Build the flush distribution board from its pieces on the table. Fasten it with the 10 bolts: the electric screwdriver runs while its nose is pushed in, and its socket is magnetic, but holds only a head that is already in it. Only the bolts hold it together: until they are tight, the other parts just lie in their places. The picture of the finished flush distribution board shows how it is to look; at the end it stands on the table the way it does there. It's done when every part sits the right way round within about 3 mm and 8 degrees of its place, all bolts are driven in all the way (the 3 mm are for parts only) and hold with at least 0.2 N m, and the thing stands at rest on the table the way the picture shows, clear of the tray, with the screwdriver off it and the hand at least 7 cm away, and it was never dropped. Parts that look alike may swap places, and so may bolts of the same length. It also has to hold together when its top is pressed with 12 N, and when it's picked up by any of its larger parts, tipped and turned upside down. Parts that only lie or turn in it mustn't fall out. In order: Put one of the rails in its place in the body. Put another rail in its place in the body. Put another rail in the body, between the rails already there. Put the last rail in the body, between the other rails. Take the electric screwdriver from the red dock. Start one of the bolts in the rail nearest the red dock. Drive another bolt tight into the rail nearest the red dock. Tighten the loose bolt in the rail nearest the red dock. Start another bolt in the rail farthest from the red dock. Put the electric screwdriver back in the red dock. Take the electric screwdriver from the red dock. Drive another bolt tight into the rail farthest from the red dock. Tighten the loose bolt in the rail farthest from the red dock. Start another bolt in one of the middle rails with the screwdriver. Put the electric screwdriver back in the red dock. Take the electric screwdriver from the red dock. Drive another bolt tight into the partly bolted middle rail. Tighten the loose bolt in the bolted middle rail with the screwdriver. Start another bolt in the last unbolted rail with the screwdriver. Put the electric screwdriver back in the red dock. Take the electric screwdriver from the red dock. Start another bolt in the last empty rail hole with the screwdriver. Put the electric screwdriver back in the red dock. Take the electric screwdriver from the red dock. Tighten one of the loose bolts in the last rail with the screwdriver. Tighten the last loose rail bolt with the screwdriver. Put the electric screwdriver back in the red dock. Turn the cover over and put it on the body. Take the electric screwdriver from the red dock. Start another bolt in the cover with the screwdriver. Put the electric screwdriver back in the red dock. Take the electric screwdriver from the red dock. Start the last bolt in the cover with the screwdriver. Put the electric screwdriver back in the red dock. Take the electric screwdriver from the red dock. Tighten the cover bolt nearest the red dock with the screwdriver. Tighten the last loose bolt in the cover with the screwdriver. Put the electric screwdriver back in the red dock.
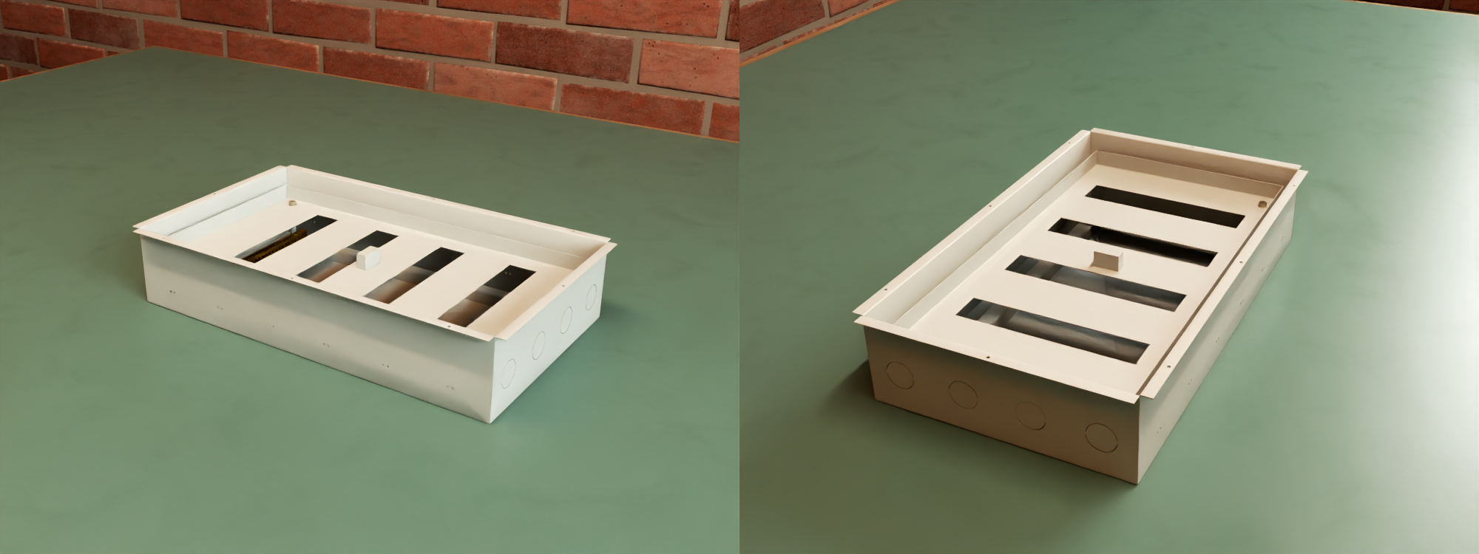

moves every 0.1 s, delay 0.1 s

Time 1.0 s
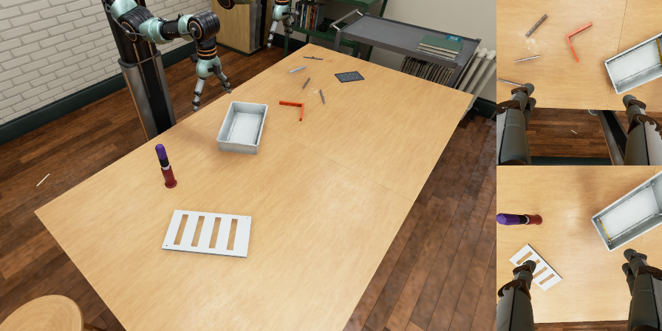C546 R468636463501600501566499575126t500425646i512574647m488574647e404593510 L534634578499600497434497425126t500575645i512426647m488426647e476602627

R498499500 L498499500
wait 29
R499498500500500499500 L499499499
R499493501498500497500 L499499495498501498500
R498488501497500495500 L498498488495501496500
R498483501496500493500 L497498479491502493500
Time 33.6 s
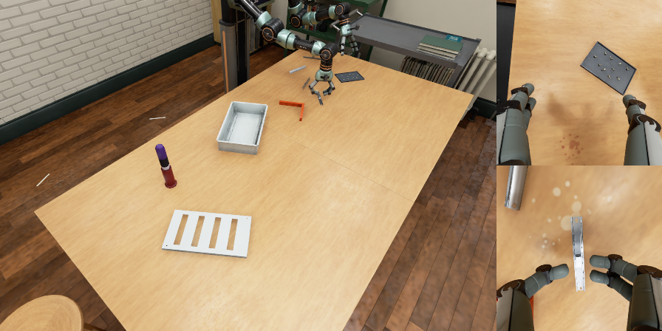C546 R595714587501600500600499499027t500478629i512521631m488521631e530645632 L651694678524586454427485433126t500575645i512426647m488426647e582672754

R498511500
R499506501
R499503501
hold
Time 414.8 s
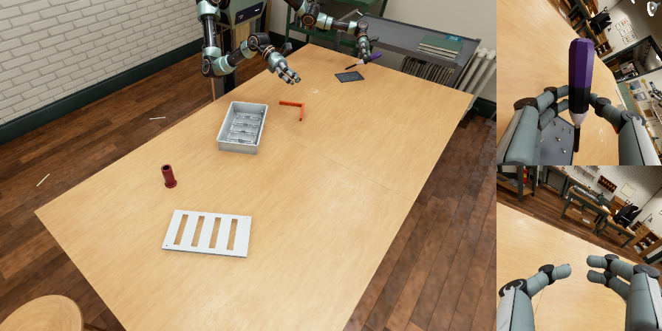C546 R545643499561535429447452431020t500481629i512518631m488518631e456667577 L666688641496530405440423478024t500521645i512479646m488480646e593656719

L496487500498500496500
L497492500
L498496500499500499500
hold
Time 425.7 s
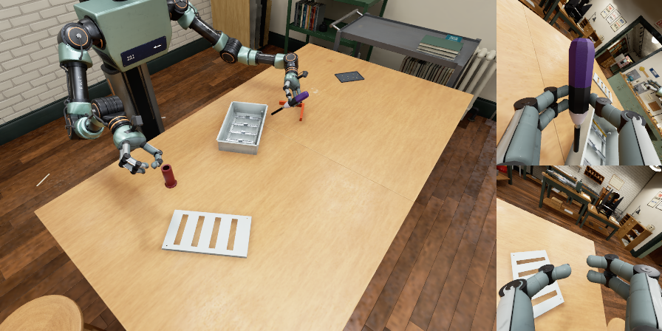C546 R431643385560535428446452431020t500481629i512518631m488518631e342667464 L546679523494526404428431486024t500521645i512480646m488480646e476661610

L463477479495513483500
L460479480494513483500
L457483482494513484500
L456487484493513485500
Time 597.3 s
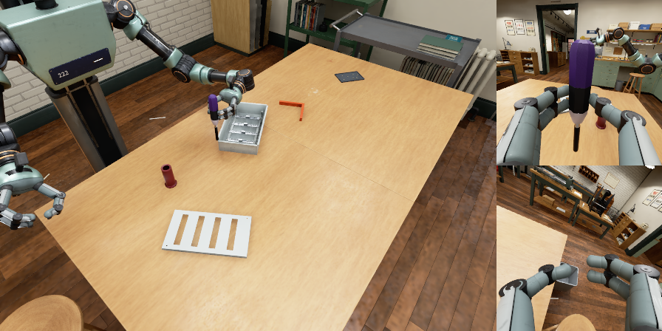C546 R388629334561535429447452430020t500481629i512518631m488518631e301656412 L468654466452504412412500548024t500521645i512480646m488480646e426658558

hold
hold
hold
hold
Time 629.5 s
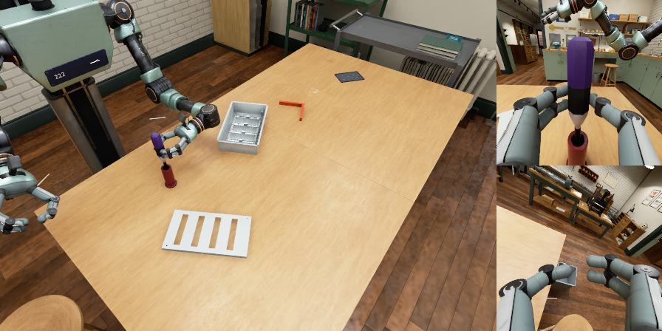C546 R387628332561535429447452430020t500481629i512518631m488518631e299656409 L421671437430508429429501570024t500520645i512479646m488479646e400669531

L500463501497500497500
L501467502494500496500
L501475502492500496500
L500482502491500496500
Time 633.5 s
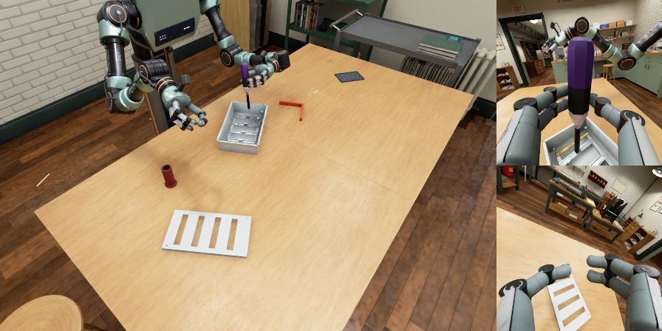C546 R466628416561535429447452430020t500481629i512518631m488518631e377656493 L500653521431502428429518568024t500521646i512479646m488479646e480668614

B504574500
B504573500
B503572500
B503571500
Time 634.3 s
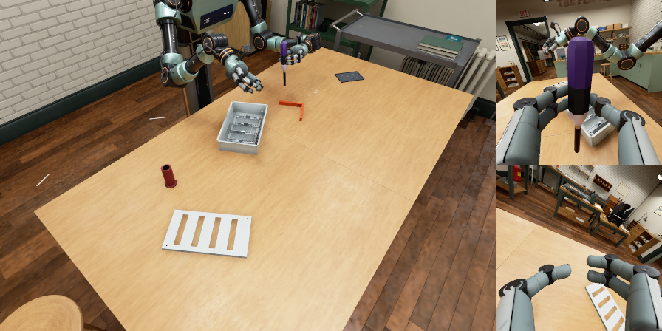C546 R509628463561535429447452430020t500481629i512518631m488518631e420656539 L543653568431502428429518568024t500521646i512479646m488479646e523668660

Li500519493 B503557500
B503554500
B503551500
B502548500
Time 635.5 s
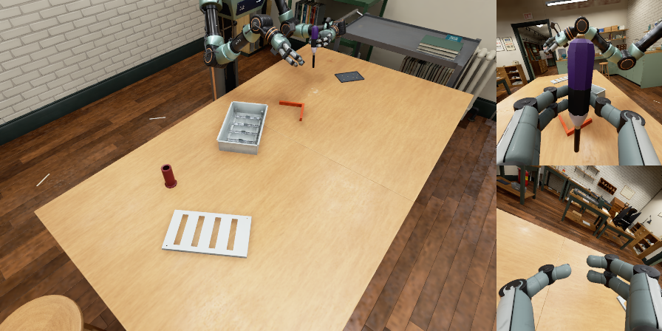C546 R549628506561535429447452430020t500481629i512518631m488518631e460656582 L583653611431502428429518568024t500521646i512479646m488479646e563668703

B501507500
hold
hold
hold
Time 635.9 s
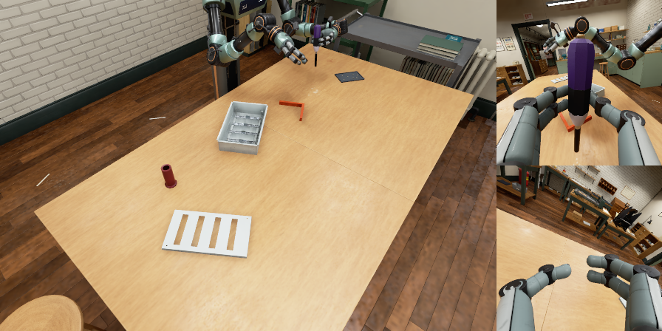C546 R552628509561535429447452430020t500481629i512518631m488518631e463656584 L586653613431502428429518568024t500521646i512479646m488479646e565668706

hold
hold
hold
hold
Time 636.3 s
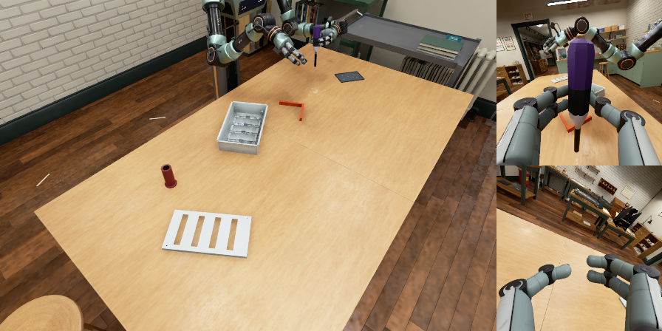C546 R551628508561535429447452430020t500481629i512518631m488518631e463656584 L585653613431502428429518568024t500521646i512479646m488479646e565668706

hold
hold
hold
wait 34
L501500501501500499500
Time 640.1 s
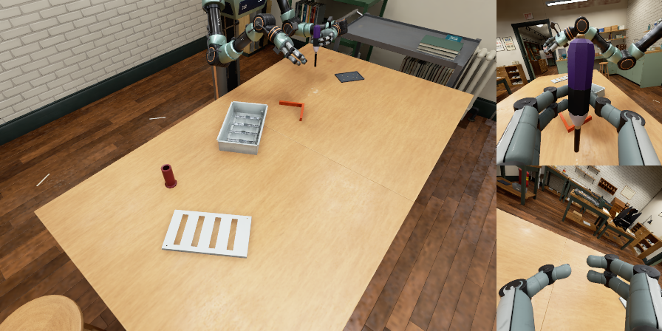C546 R551628508561535429447452430020t500481629i512518631m488518631e463656584 L585653613431502428429518568024t500521646i512479646m488479646e565668706

L505503501502499498500
L512509501505498496500
L520515501508496494500
L527520501511495492500
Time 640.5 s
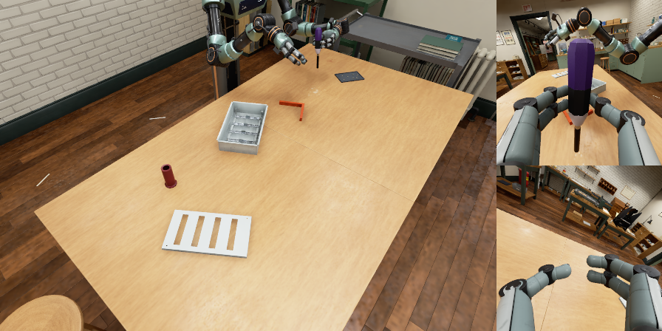C546 R551628508561535429447452430020t500481629i512518631m488518631e463656584 L589656613433510427429517568024t500521646i512479646m488479646e567667706

L532524501514494490500m500518493
L537525502515493489500
L539525504515493489500i500518493
L539524507516493489500
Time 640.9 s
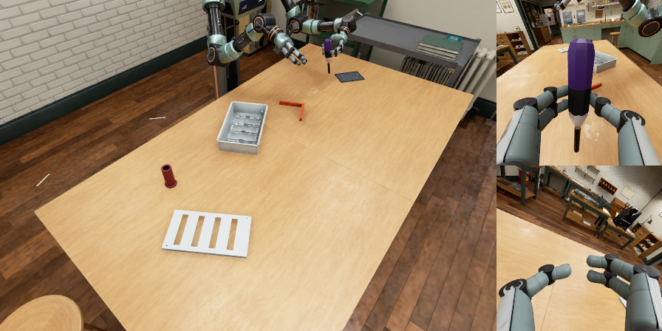C546 R551628508561535429447452430020t500481629i512518631m488518631e463656584 L604668613443535426425514564024t500521646i512479646m488479646e574663705

L539523509517493489500
L538521510517494489500
L538519512518494489500
L537519513518494489500
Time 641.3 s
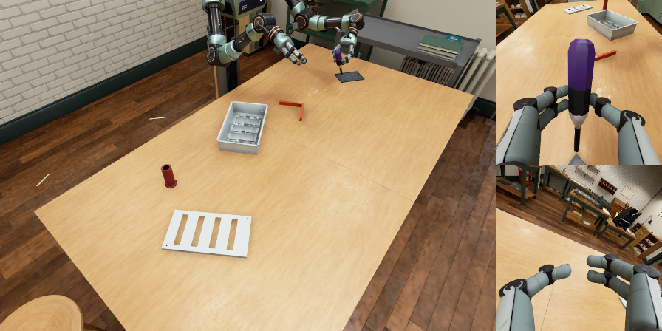C546 R551628508561535429447452430020t500481629i512518631m488518631e463656584 L622680616457561433421511561024t500521646i512479646m488480646e582656703

L532518512517495490500
L524516510514497491500
L516514508510498493500
L509512505506498496500
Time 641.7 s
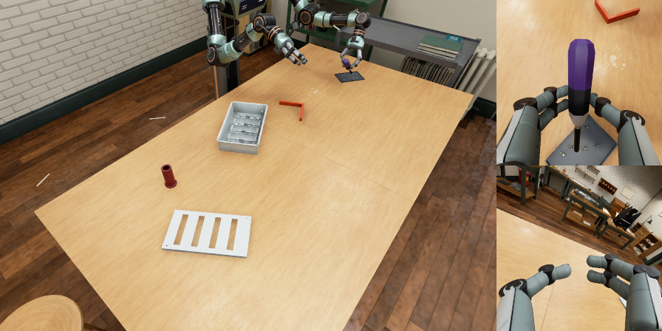C546 R551628508561535429447452430020t500481629i512518631m488518631e463656584 L636689621471580448419508558024t500521646i512479646m488480646e587649699

L504508503
L500504502
hold
hold
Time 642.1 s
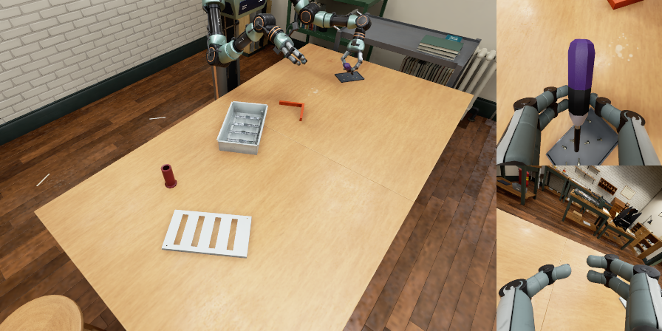C546 R551628508561535429447452430020t500481629i512518631m488518631e463656584 L638693622473583450418508557024t500521646i512479646m488480646e587647697

hold
hold
L499498501
hold
hold
hold
hold
hold
hold
hold
hold
hold
hold
hold
hold
hold
Lt500476490
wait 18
L500496502
L503494503497498500500
L509489505493496501500
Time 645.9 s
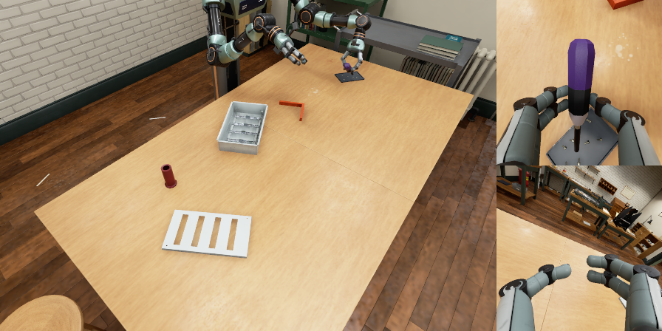C546 R551628508561535429447452430020t500481629i512518631m488518631e463656584 L638692622474582450418508557024t500521646i512479646m488480646e587647698

L514484509489493503500
L518480513486491505500
L520478520483490507500
L518478526482489509500
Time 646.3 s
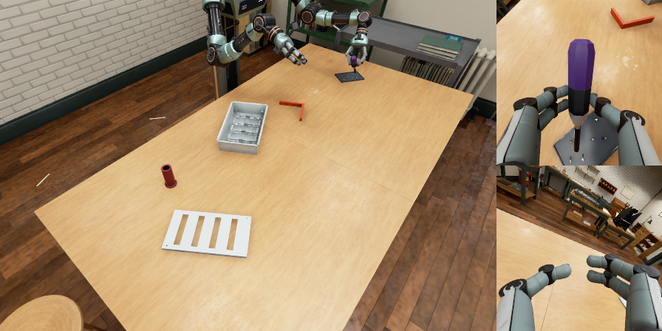C546 R551628508561535429447452430020t500481629i512518631m488518631e463656584 L645686626476571433412512545024t500521646i512479646m488480646e590649705

L516480532482489512500
L512484533483491514500
L508489531483492514500
L505493525481491512500
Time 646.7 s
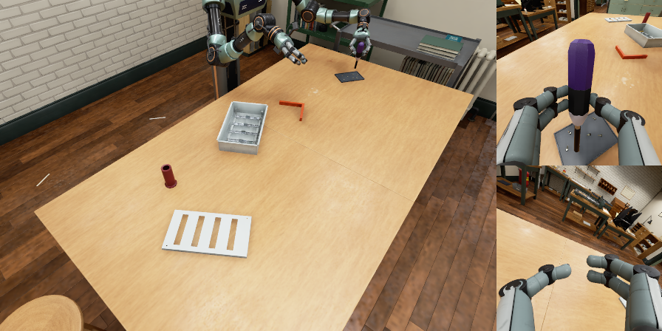C546 R551628508561535429447452430020t500481629i512518631m488518631e463656584 L652678639477546414404504528024t500521646i512479646m488479646e593652721

L501496513481489508500
L499498502482489505500
L498500492484489502500
L498503488487489499500
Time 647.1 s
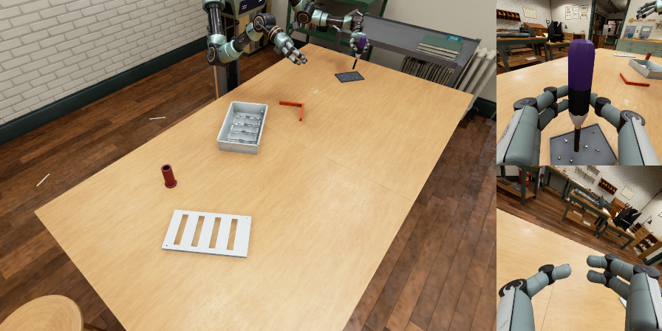C546 R551628508561535429447452430020t500481629i512518631m488518631e463656584 L654677643488519403401499512024t500521646i512479646m488479646e588658732

L498506489491491498500
L498507492494495499500
L498506497
L498503500
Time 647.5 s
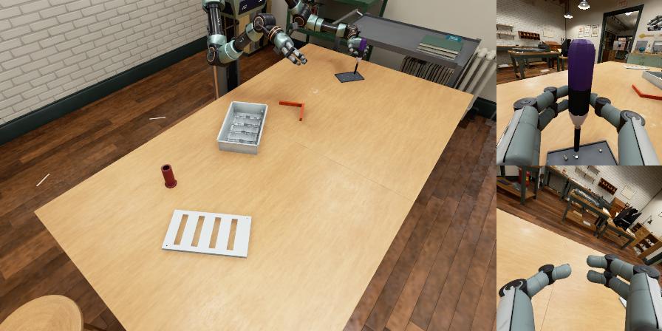C546 R551628508561535429447452430020t500481629i512518631m488518631e463656584 L654680638499507400400501501024t500521646i512479646m488479646e583662732

hold
L499499500
hold
hold
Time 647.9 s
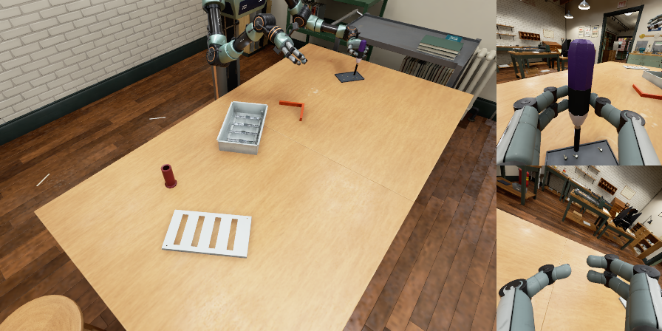C546 R551628508561535429447452430020t500481629i512518631m488518631e463656584 L654681638499507400400501501024t500521646i512479646m488479646e583663731

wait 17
Li500517494
hold
hold
hold
hold
hold
hold
hold
hold
hold
hold
hold
hold
hold
hold
L498498501
L497498502
L495498504500502500500
L491498506500504500500
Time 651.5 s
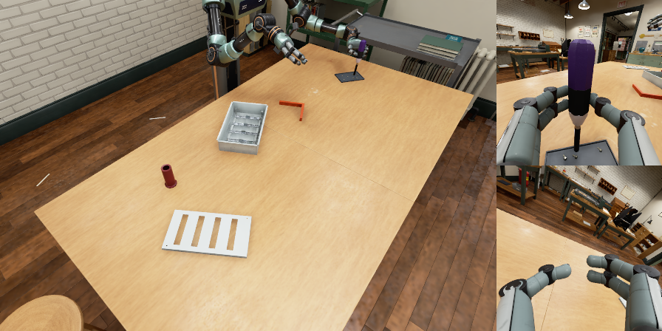C546 R551628508561535429447452430020t500481629i512518631m488518631e463656584 L653681638499507400400501501024t500521646i512479646m488479646e582663731

L487498507500507500500
L483498509500509500500
L481498511500511499500
L481499510500510499500
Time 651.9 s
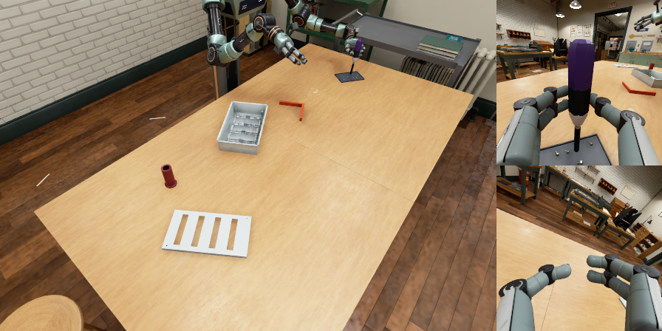C546 R551628508561535429447452430020t500481629i512518631m488518631e463656584 L648681641489507401401501511024t500521646i512479646m488479646e582663733

L483498509500509500500
L486498507500508500500
L491498504500505500500
L494498502
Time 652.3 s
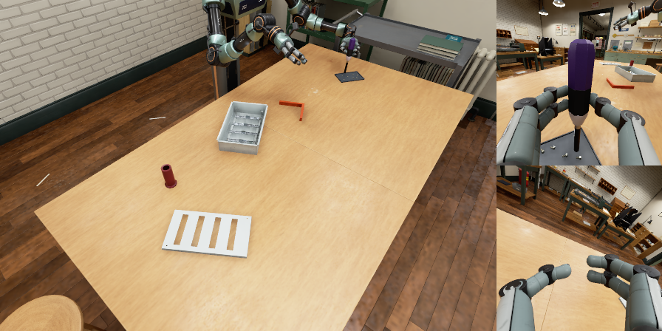C546 R551628508561535429447452430020t500481629i512518631m488518631e463656584 L641681645476507403403502524024t500521646i512479646m488479646e583662735

L497498502500501500500
hold
hold
hold
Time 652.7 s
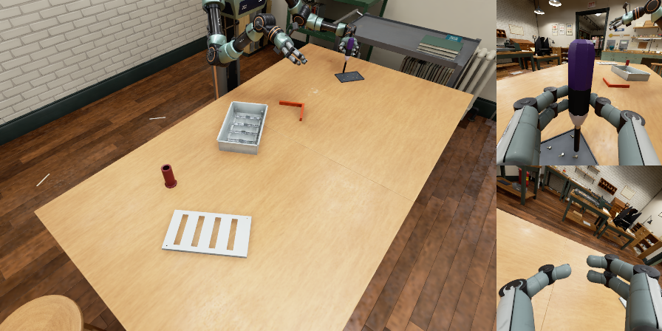C546 R551628508561535429447452430020t500481629i512518631m488518631e463656584 L640681645474507404404502527024t500521646i512479646m488479646e583662735

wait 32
L499499500
L499502501
L499504502
L499506502
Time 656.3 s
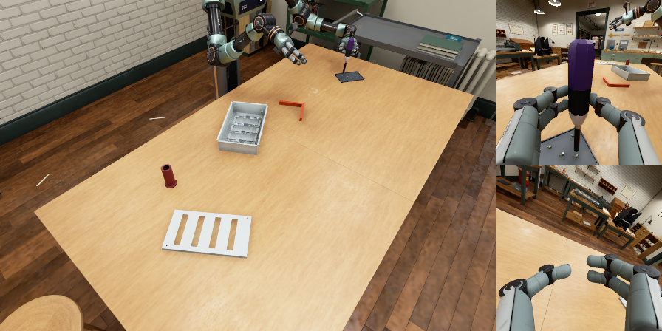C546 R551628508561535429447452430020t500481629i512518631m488518631e463656584 L640682645474507404404501527024t500521646i512479646m488479646e583662735

L499507502
L499507502
L500504501
L499502501m500519493
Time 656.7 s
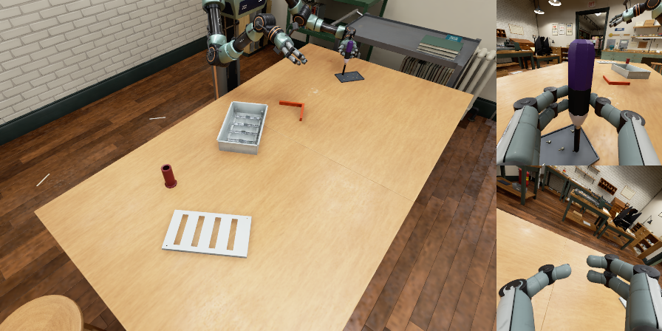C546 R551628508561535429447452430020t500481629i512518631m488518631e463656584 L640685646474507404404502527024t500521646i512479646m488479646e583662734

hold
L499499501
hold
hold
hold
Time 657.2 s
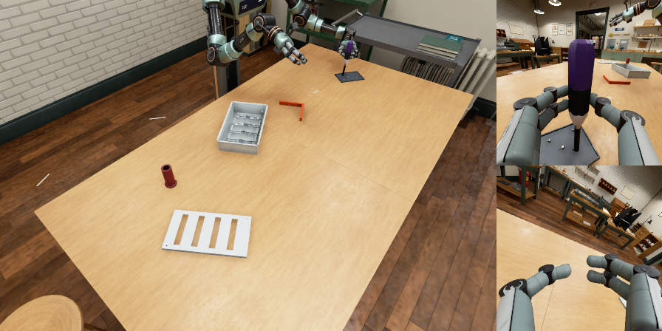C546 R551628508561535429447452430020t500481629i512518631m488518631e463656584 L640686646474507404404502527024t500521646i512479646m488480646e583662733

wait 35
L500499501
L502499503500497500500
L506499505500492500500
L508499506500486500500
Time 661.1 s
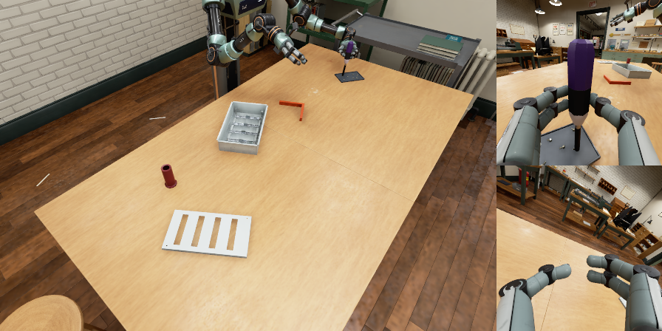C546 R551628508561535429447452430020t500481629i512518631m488518631e463656584 L640686646475507403403501525024t500521646i512479646m488480646e583662734

L507499506500481500500
L506499506500478500500
L507499506500478500500
L507499505500478500500
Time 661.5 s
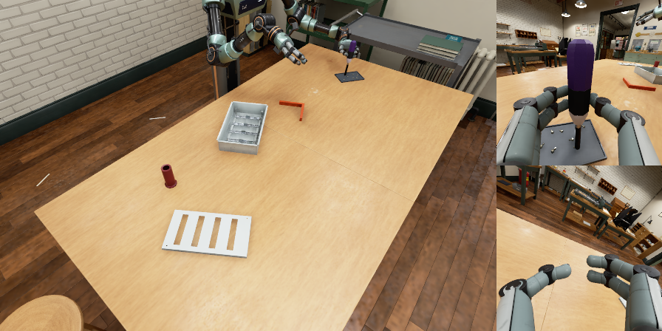C546 R551628508561535429447452430020t500481629i512518631m488518631e463656584 L645686649501508400400501499024t500521646i512479646m488480646e574667745

L507500505500478499500
L505500504499481499500
L504499503499487500500
L502499502500492500500
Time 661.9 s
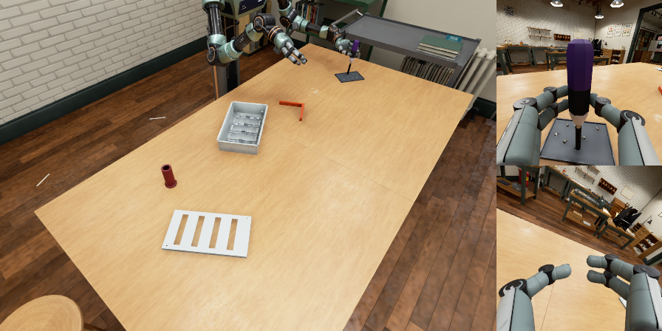C546 R551628508561535429447452430020t500481629i512518631m488518631e463656584 L648686651532507405405501468024t500521646i512479646m488480646e564671751

L501499502
L500495501
L500490500
L500485498
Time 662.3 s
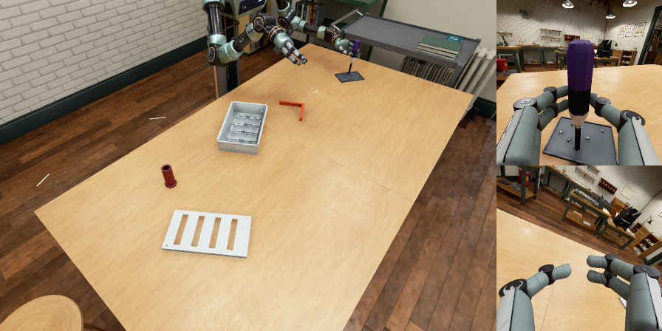C546 R551628508561535429447452430020t500481629i512518631m488518631e463656584 L650686651539508408408501461024t500521646i512479646m488480646e562671751

L500484497
L500487498
hold
hold
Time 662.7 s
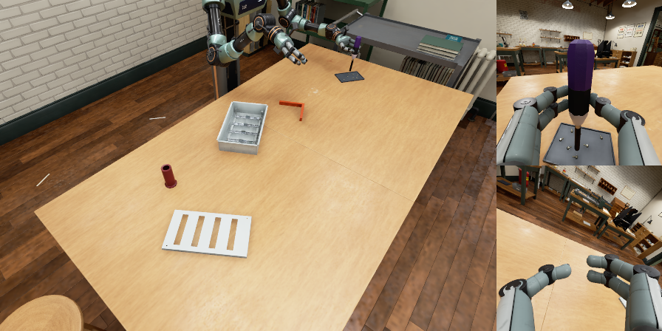C546 R551628508561535429447452430020t500481629i512518631m488518631e463656584 L650680650538508408408501462024t500521646i512479646m488480646e563671752

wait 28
Lt500475489
hold
hold
Li500516495
hold
hold
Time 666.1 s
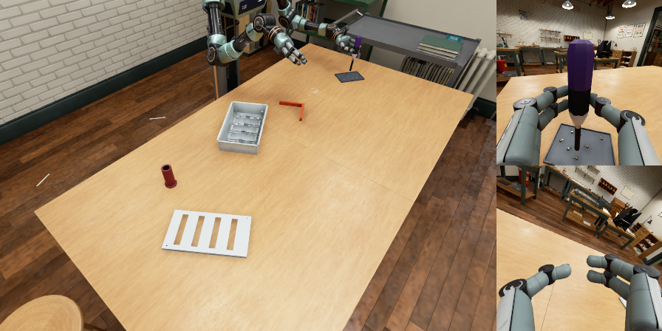C546 R551628508561535429447452430020t500481629i512518631m488518631e463656584 L650680650538507408408501462024t500521646i512479646m488480646e564671752

Li500517494
hold
L499498501500502500500
L499498501500505500500
L500499501500509499500
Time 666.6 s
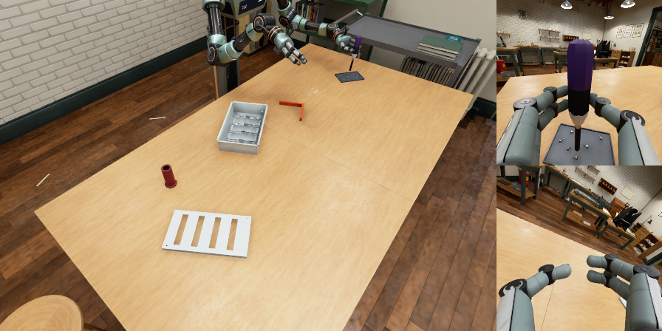C546 R551628508561535429447452430020t500481629i512518631m488518631e463656584 L650680650536508407407501464024t500521646i512479646m488480646e564671752

L501499501501512499500
L501499501501515500500
L501498501500517500500m500519492
L501498501500516500500
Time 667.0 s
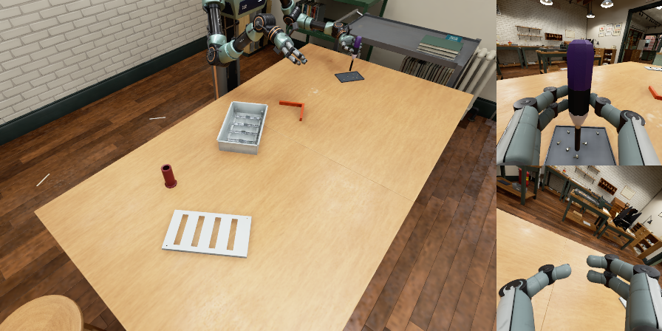C546 R551628508561535429447452430020t500481629i512518631m488518631e463656584 L650681650517508402401502483024t500521646i512479646m488480646e571668750

L500499501501512500500
L499498501501508500500
L499498501500505500500
L499498501
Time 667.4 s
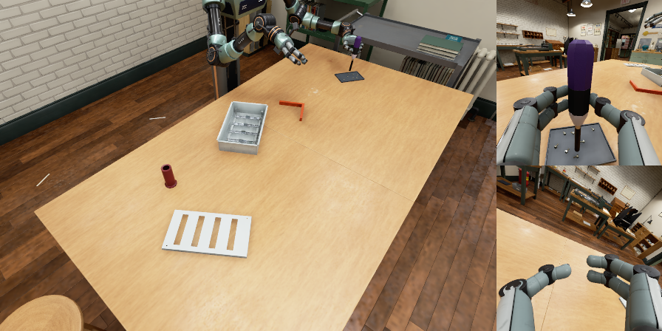C546 R551628508561535429447452430020t500481629i512518631m488518631e463656584 L650681650501509400400502499024t500521646i512479646m488480646e578664745

L499498501500501499500
L499498501
L499498500500500500500
hold
hold
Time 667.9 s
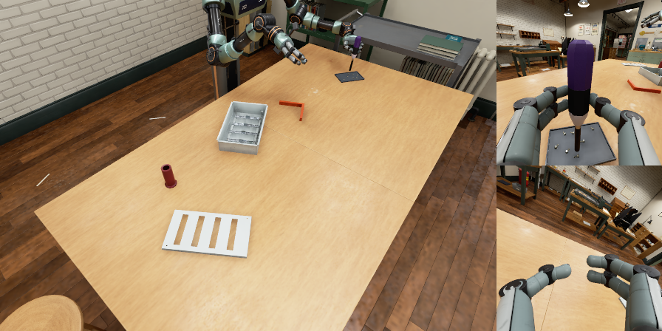C546 R551628508561535429447452430020t500481629i512518631m488518631e463656584 L650680650499509400400502501024t500521646i512479646m488480646e579664744

hold
L499498501
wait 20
Lm500518493
hold
hold
hold
hold
hold
hold
hold
hold
L499500501
L499502502
L499504502
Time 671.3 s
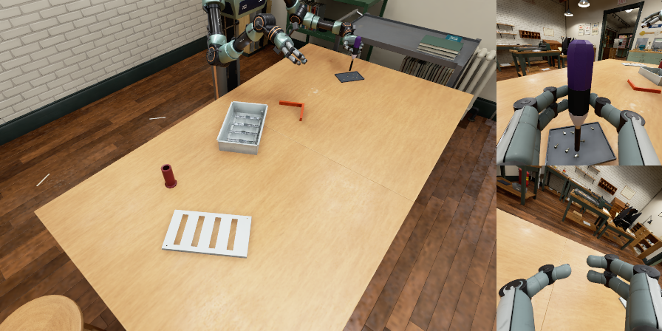C546 R551628508561535429447452430020t500481629i512518631m488518631e463656584 L650681650499509400400502501024t500521646i512479646m488479646e579664744

L498507502
L498508501
L498506501
L499503501
